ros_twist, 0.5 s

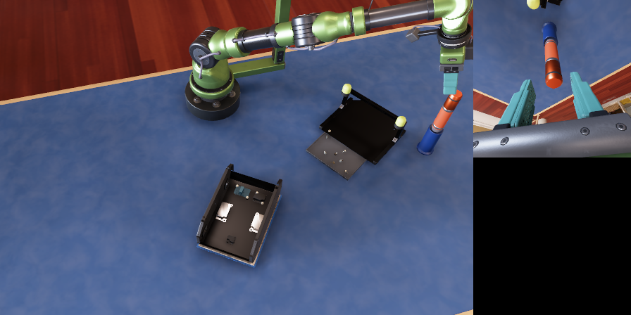R 327 528 271, 16 26 -95, -85 53 0, 51. Camera 962 -178 1086, -55 15 -82, 26 97 0

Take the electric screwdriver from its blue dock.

twist: {linear: {x: 0.011, y: 0.017, z: -0.009}, angular: {x: 0.05, y: -0.03, z: 0.02}}
gripper: {position: 0.051}
